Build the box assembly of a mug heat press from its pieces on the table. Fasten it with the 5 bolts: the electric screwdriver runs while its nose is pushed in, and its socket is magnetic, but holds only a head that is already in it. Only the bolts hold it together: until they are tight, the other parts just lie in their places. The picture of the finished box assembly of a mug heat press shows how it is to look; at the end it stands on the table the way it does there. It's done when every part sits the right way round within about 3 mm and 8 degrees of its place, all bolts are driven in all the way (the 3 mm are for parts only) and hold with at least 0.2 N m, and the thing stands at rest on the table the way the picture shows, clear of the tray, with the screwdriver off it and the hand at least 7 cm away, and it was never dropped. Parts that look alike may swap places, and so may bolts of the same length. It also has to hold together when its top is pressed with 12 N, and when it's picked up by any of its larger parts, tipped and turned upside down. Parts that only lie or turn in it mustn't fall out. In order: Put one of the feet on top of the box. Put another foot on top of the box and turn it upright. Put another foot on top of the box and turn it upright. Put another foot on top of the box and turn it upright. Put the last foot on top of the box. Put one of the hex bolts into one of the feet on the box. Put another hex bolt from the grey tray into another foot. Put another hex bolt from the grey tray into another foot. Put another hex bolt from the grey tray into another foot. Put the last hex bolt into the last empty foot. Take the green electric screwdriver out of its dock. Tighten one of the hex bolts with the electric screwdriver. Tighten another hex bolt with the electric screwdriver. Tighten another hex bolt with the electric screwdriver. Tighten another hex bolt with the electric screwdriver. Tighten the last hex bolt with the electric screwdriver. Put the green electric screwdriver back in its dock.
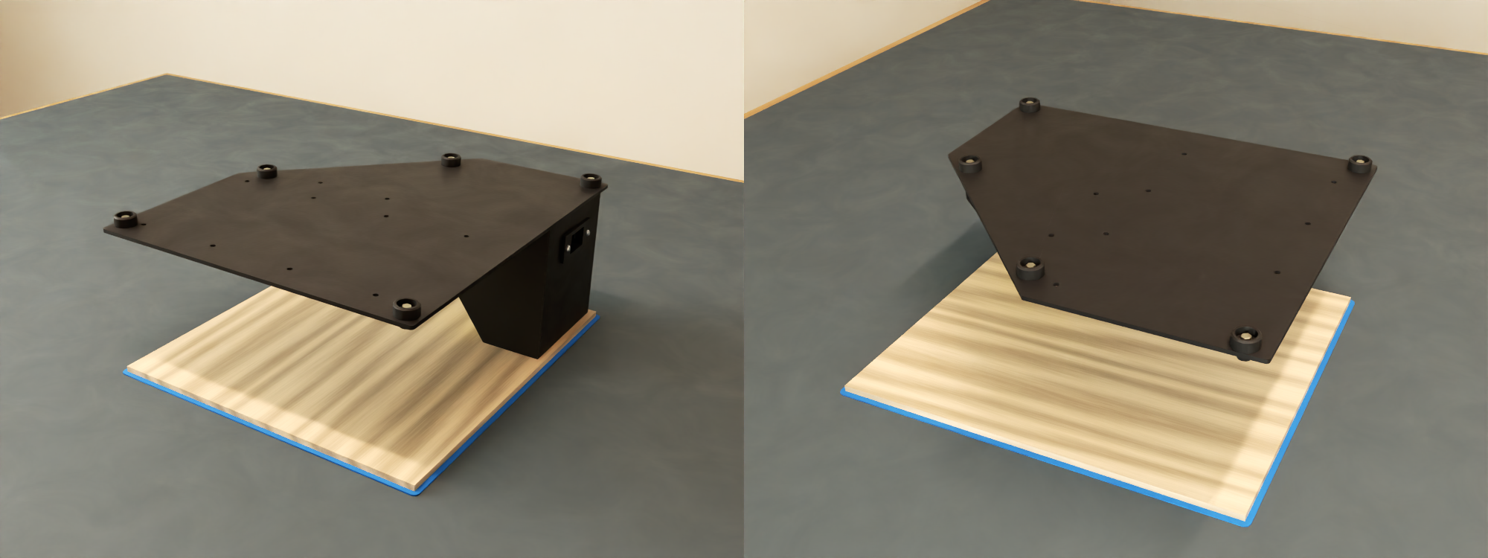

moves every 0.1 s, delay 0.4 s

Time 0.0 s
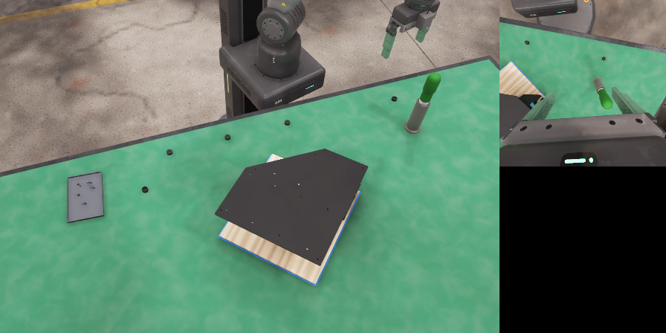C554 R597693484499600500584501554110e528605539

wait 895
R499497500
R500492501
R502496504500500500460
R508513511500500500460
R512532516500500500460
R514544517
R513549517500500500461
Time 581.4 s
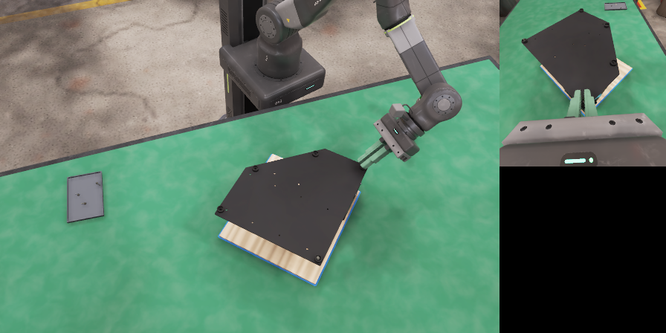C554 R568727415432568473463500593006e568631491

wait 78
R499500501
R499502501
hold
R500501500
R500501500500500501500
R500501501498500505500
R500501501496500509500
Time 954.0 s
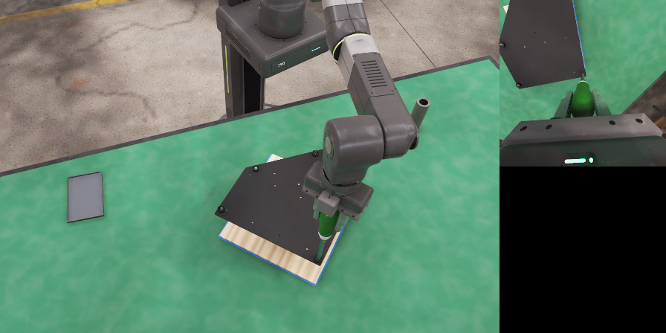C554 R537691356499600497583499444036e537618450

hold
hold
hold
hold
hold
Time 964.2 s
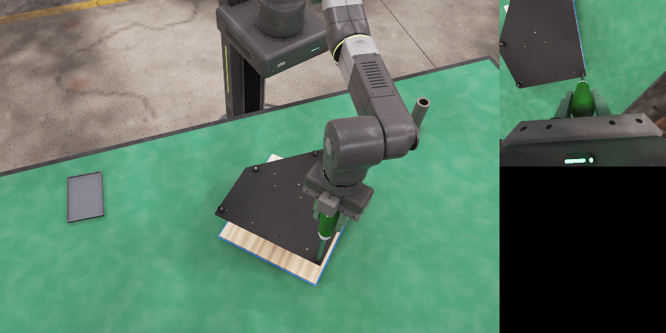C554 R537692355499600497585499447036e537619449

R500499501500513499500
R500499501500518499500
R500499502500516499500
R500499502500510499500
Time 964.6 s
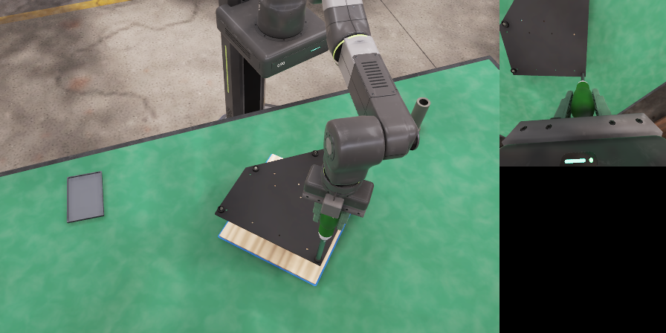C554 R537692356499600497594500465036e537619449

hold
hold
hold
hold
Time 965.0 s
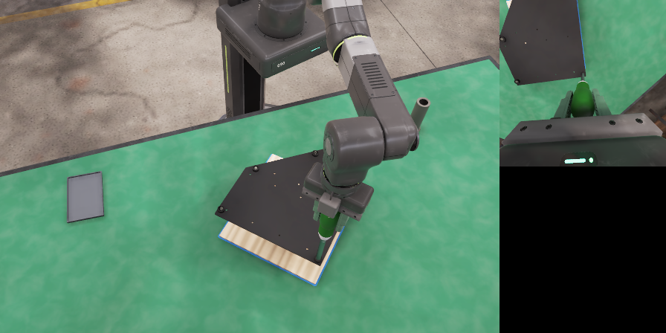C554 R537692355499600497585499447036e537619449

hold
hold
hold
R501499502500500500500
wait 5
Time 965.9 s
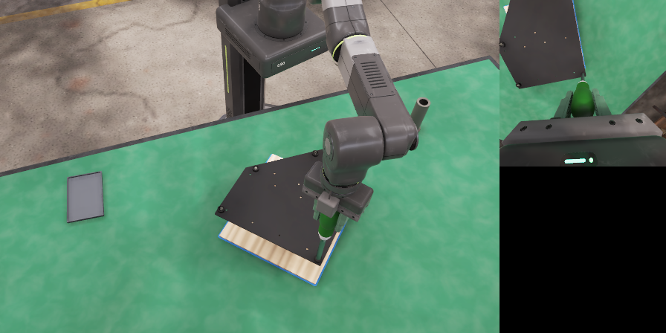C554 R537692355499600497583499444036e537619449

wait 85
R500501502
R500503502
R500504501
R501505501
R501505501
R501505502
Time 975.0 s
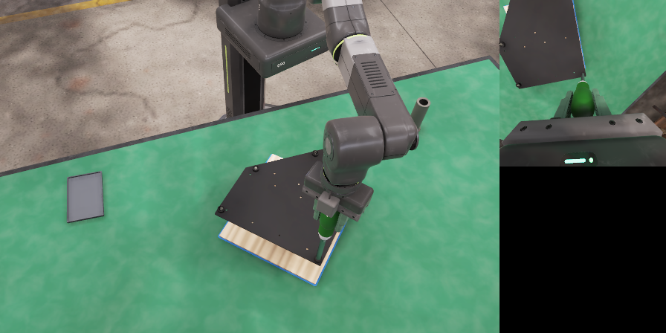C554 R537692356500600497583499444036e537619449

R500506501
hold
hold
R501506502
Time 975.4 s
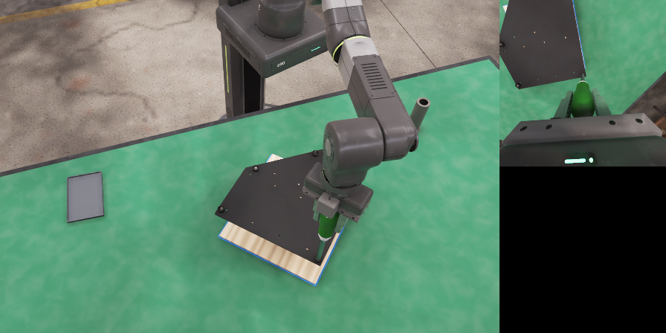C554 R537693355499600497583499444036e537620449

hold
hold
R500507501
hold
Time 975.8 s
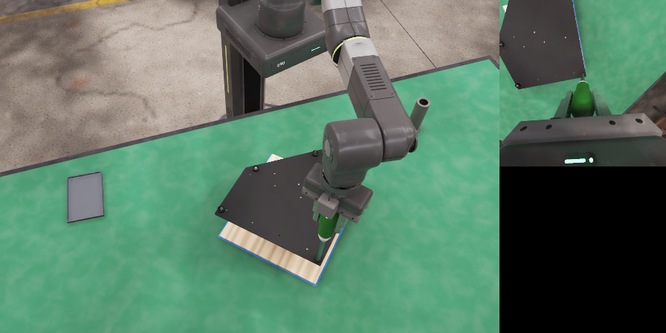C554 R537693355500600497583499444036e537620449

hold
hold
hold
hold
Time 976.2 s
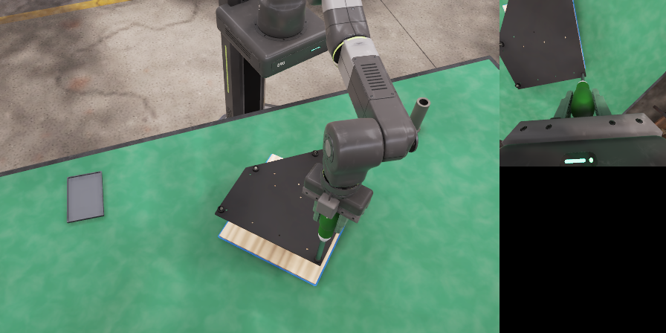C554 R537693355499600497583499444036e537620449

hold
hold
hold
hold
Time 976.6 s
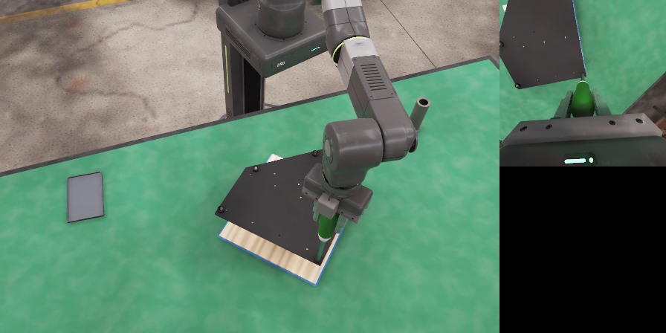C554 R537693355500600497583499444036e537620449

R501507501
hold
hold
hold
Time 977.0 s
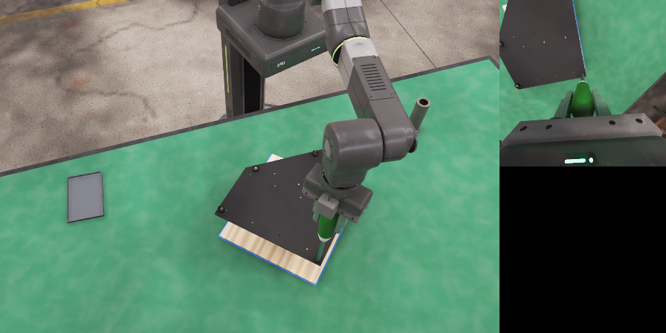C554 R537693355500600497583499444036e537620449

hold
hold
hold
hold
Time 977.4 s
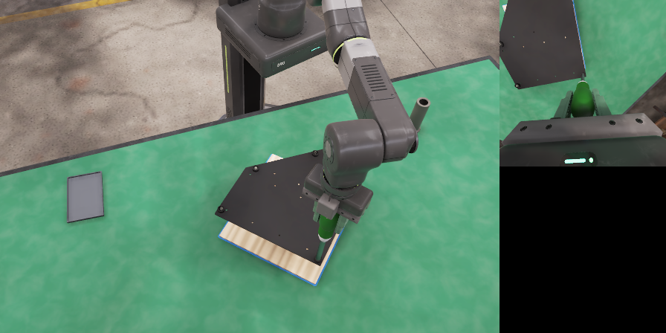C554 R537693355499600497583499444036e538620449

hold
hold
hold
R500507502
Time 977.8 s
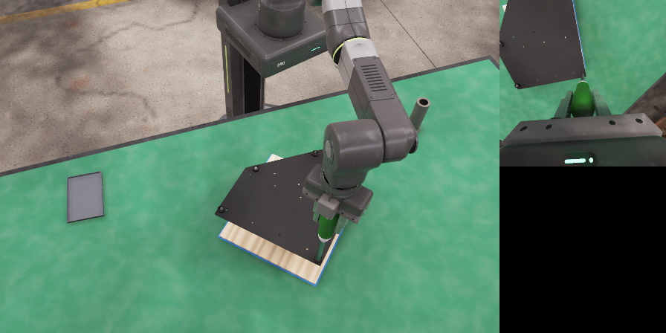C554 R537693355499600497583499444036e537620449

hold
hold
hold
hold
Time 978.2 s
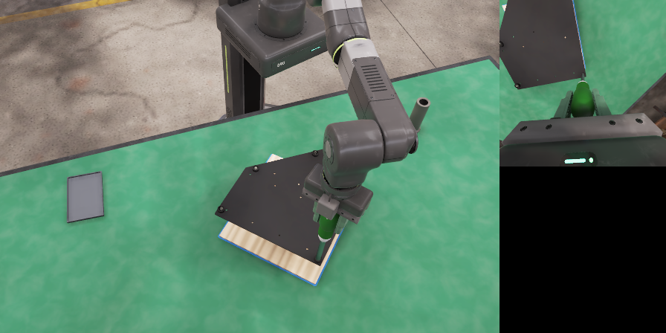C554 R537693355499600497583499444036e538620449

hold
hold
hold
hold
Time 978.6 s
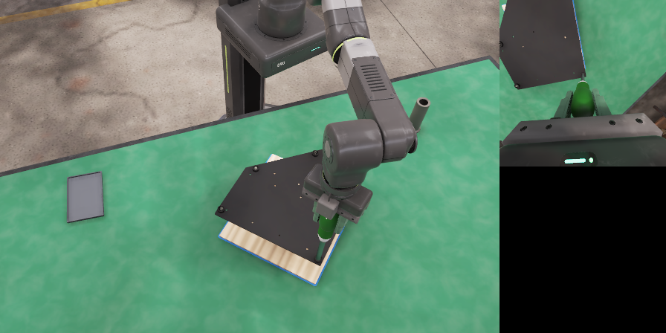C554 R537693355499600497583499444036e537620449

hold
hold
hold
hold
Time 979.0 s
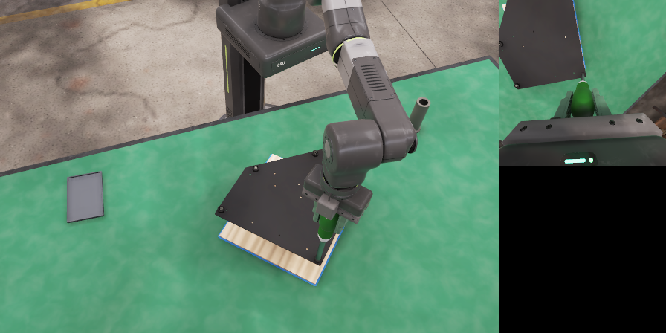C554 R537694355499600497583499444036e537620449

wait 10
R500505501
R500500501
R498492503
R492483506
R481478512
R465479519
R458488523501500501500
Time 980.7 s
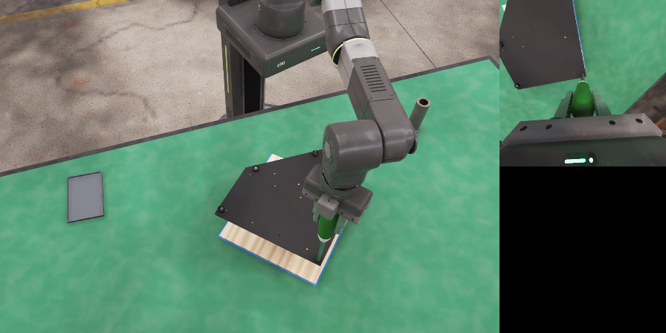C554 R537693355499600497583499444036e537620449

R454494524
R455496525501500500500
R455496526501500500500
R455497525
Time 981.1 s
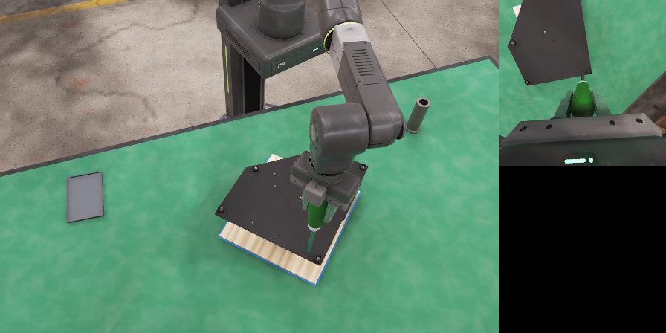C554 R529687359500600497583498444036e533612453

R454497524501500500500
R455497523
R460498522501500501500
R467498519501500501500
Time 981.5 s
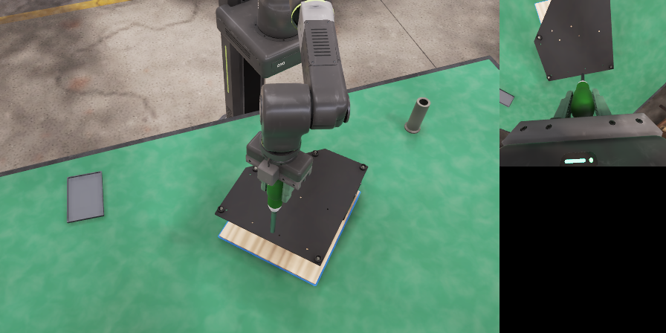C554 R507685371500600499583500444036e521601461

R474498515
R480498511
R487498508
R493498505
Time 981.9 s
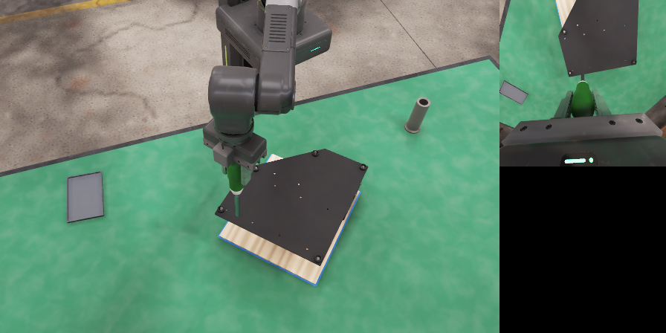C554 R488685380499600500583500444036e513597465

hold
hold
hold
hold
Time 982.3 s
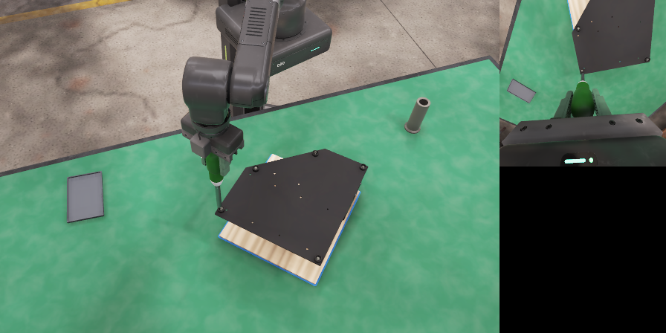C554 R481685383500600501583501444036e510596466

R500498502
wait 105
R502500502
R503502504
R504504505
R504506505
R504507504
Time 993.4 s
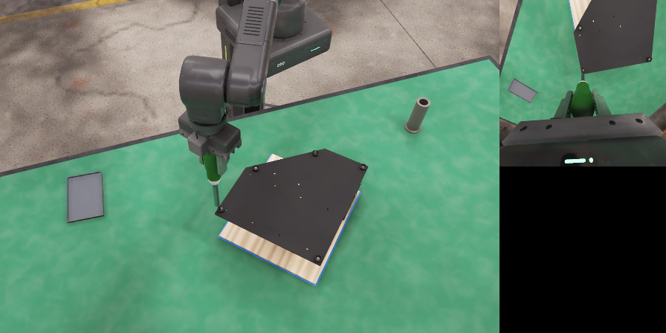C554 R480685383499600501583501444036e510596466

R502506502
R501504502
R500502502
hold
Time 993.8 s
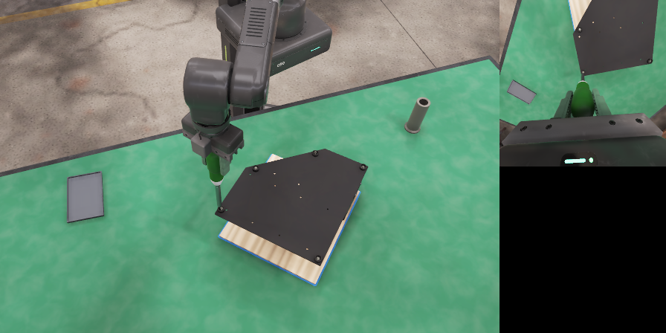C554 R482688385499600501583501444036e510596467

hold
hold
hold
hold
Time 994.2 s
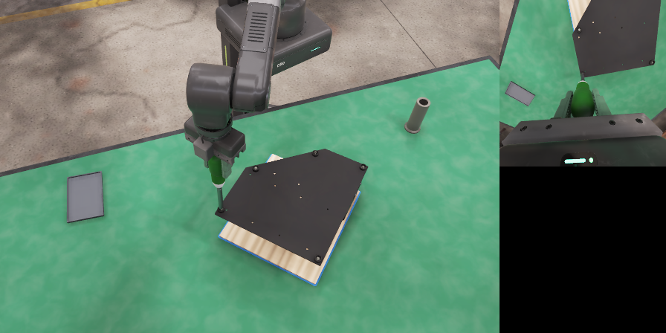C554 R482690385499600501583501444036e510596466

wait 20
R501499502
R501500502
R501501502
R501502502500501500500
R500501501500507500500
R500501501500515500500
R500502501500519500500
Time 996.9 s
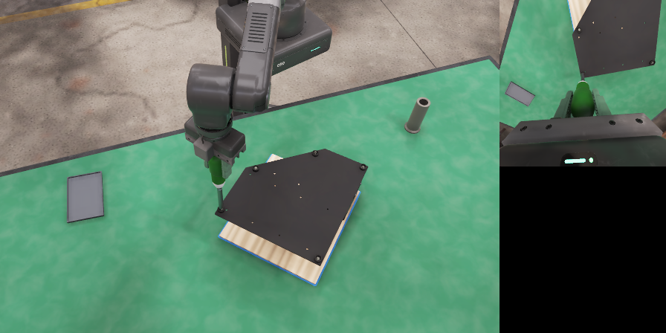C554 R482690385499600501583501444036e510596466

R500501501500519500500
R500501501500519500500
R500501502500520500500
R500501502500520500500
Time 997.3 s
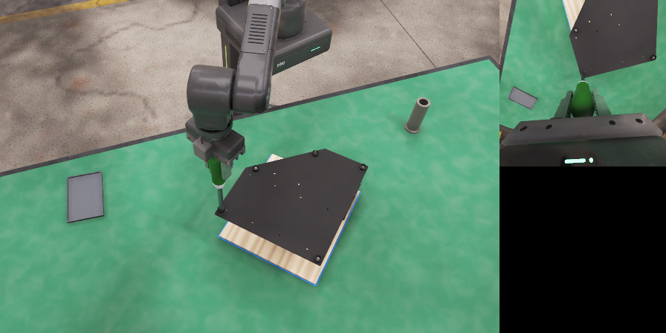C554 R482691385499600501576501435036e510596466

R500500502500520500500
R500500502500520500500
R500500502500520500500
R500500502500520500500
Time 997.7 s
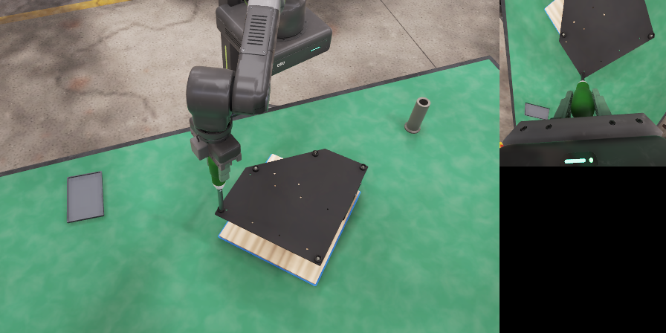C554 R482691385500600501552501414036e510597466

R501500502500519500500
R501500501501519500500
R500500501501519500500
R500500502500520500500
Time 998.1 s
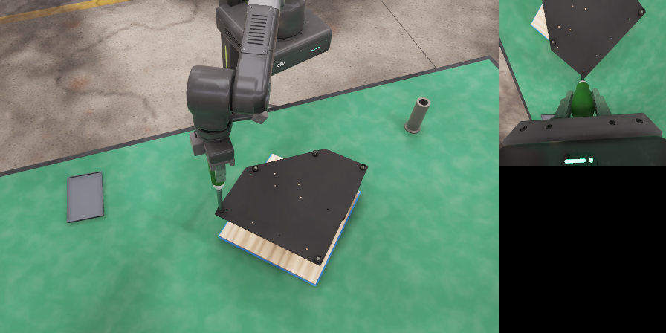C554 R482691385499600500528500404036e510597466

R500500503500519500500
R500500502500512500500
hold
hold
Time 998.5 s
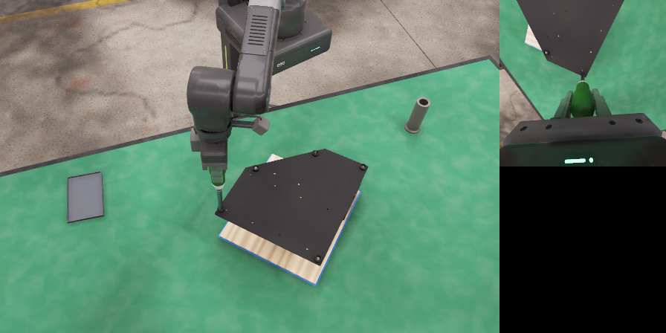C554 R482691385499600501500501400036e510597465

hold
hold
hold
hold
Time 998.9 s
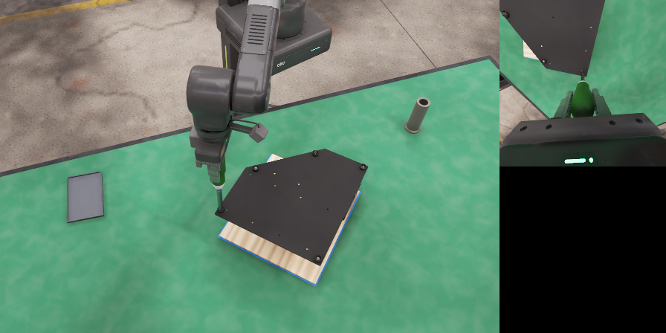C554 R482691385499600500481500402036e510597466

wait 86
R500502502
R500504502
R500504502
hold
R500504502
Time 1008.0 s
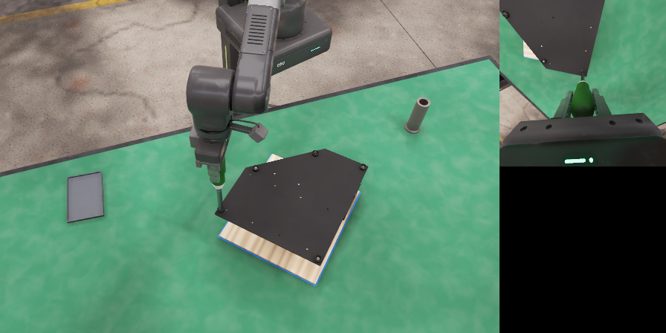C554 R482692385499600500481500402036e510597466

R500505502501500500500
hold
hold
R501505502
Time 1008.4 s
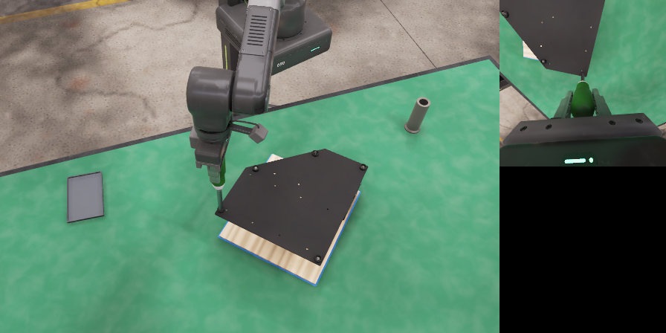C554 R482692385500600500481500402036e510597466

hold
hold
R500505502
hold
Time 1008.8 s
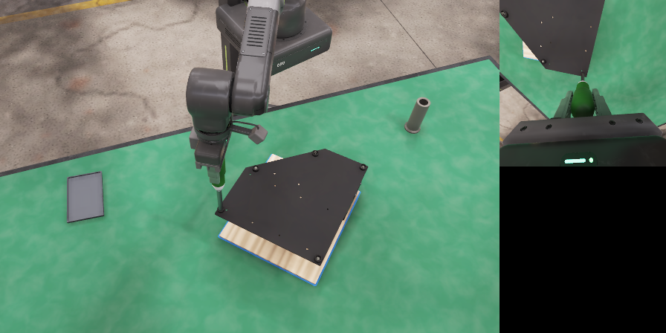C554 R482693385500600500481500402036e510597465

hold
R501506502
hold
hold
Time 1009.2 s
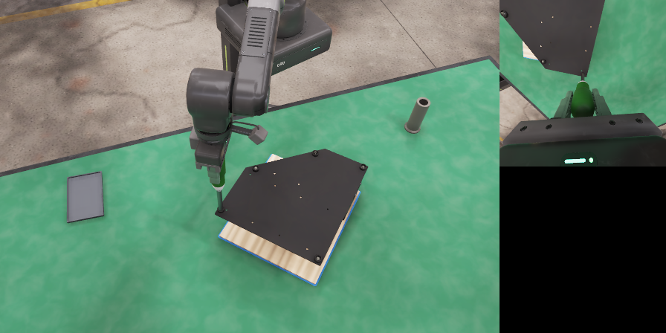C554 R482693385500600500481500402036e510597465

R500505502
hold
hold
R501506502
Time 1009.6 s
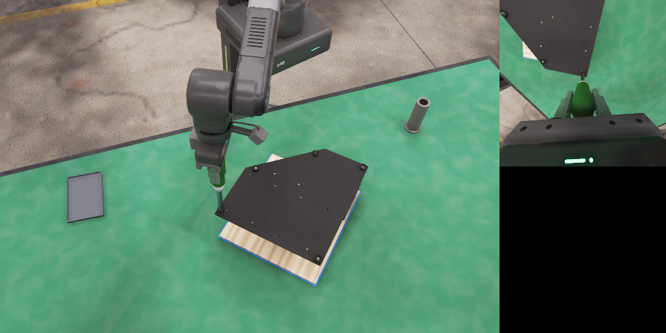C554 R482693385499600500481500402036e510597465

hold
R501505502
hold
hold
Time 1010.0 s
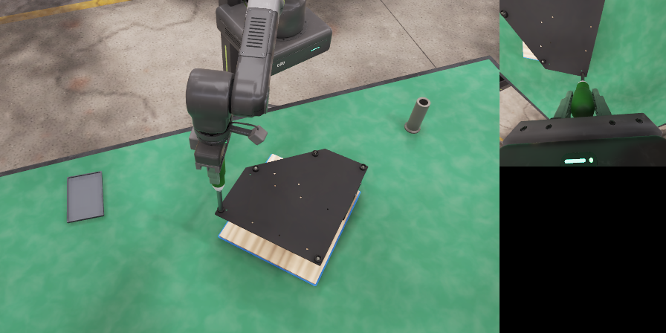C554 R482693385500600500481500402036e510597465

R500505502
hold
R500506502
hold
